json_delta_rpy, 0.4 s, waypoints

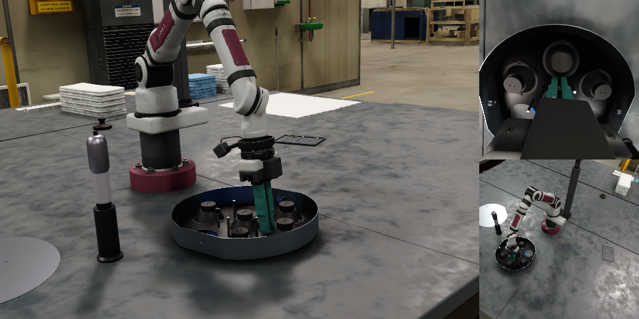R 449 -59 23, 12 2 -99, 21 -98 1, 6. Camera 1169 -741 435, -73 63 -27, 66 75 -5

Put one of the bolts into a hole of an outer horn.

{"arm": {"position": {"x": 0.0, "y": 0.0, "z": -2.0}, "rotation": {"roll": 0.1, "pitch": 0.2, "yaw": 0.0}, "grip": 0.26}}
